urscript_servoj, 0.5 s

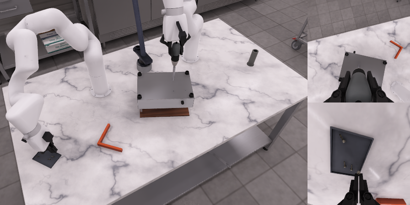R joints 74 -30 -127 125 -15 43 85, 360 -686 54, 14 20 -97, -78 63 1, 2. L joints -34 -27 67 98 19 74 18, 402 -42 418, 32 -8 -94, -25 -97 0, 36. Camera 1110 -552 1049, -58 33 -75, 49 87 0
servoj([1.2841, -0.5213, -2.2182, 2.1734, -0.2595, 0.7444, 1.4770]) # right
rq_move(250) # right
servoj([-0.5973, -0.4742, 1.1741, 1.7067, 0.3274, 1.2974, 0.3189]) # left
rq_move(152) # left

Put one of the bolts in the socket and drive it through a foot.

servoj([1.3115, -0.4916, -2.1230, 2.1647, -0.3359, 0.8556, 1.3026]) # right
rq_move(255) # right
servoj([-0.5970, -0.4739, 1.1731, 1.7041, 0.3270, 1.2995, 0.3190]) # left
rq_move(180) # left
